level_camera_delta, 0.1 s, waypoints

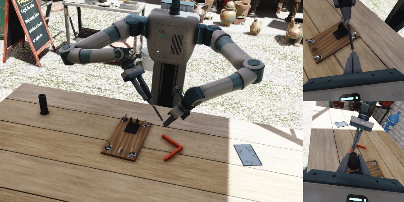R 40 780 1239, 58 64 -51, -57 -12 -81, 33. L 143 878 1148, -38 87 32, 65 0 76, 2. Base. Camera 982, 4 54 84, 100 -8 0

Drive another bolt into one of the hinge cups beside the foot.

R504504496500500500490 L501500500499501500498 B499500500
